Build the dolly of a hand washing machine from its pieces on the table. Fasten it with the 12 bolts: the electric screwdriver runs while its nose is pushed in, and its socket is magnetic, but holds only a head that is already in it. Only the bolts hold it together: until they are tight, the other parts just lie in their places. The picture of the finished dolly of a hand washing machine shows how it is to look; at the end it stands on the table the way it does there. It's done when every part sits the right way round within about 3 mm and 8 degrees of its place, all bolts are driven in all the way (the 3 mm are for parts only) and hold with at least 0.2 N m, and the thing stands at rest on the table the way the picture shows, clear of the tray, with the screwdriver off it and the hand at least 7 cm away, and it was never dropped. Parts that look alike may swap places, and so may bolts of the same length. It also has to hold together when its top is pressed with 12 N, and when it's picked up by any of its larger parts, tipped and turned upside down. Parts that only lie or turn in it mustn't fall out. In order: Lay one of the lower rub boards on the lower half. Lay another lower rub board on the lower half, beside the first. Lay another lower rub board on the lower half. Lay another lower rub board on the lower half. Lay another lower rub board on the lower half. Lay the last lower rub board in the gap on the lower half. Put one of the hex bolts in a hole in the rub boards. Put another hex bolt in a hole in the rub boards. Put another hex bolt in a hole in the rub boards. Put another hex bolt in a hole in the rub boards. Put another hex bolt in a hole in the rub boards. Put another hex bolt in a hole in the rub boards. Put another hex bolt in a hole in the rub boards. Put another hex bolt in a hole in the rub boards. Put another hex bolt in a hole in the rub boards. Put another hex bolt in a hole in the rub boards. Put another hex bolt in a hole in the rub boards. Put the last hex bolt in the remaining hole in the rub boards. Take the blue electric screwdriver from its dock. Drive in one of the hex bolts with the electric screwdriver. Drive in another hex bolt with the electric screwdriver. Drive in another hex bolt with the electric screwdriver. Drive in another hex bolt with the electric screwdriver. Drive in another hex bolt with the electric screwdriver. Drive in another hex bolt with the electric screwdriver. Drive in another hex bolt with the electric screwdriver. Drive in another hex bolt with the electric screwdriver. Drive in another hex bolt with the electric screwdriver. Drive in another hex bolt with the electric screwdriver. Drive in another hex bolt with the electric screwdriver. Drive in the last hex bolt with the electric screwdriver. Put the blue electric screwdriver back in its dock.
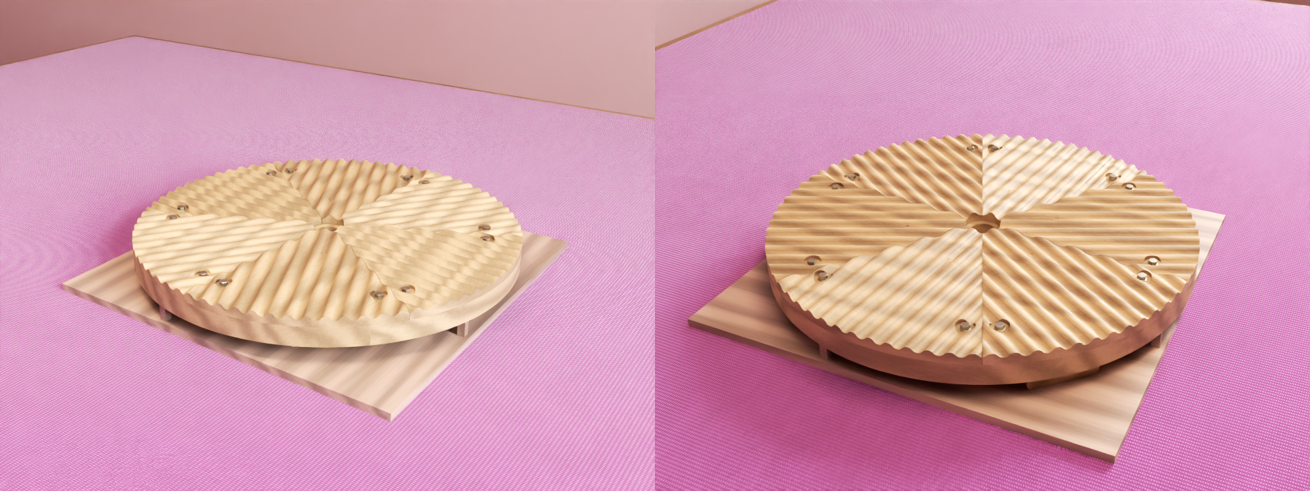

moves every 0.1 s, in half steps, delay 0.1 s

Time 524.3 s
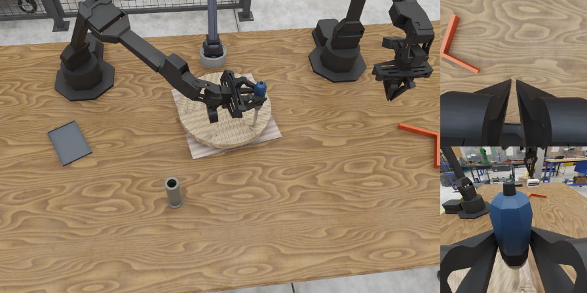C557 R536698419593529522521507402031 L626702421496599484401495490006

R498530500
hold
hold
R496530499
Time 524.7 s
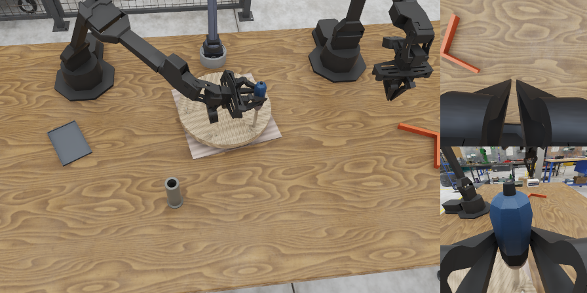C557 R536698419593529522521507402031 L626702421496599484401495490006

hold
R496530499
hold
R496530499
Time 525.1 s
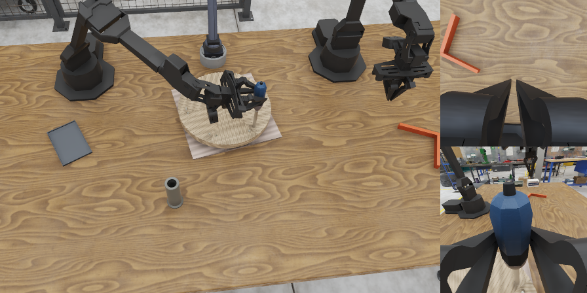C557 R536698419593529522521507402031 L626702421496599484401495490006

hold
R496532499
hold
hold
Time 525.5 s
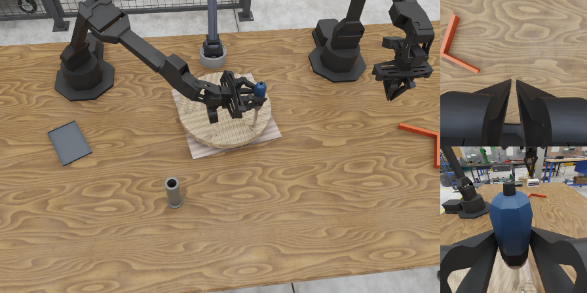C557 R536698419593528522521507402031 L626702421496599484401495490006

hold
hold
hold
hold
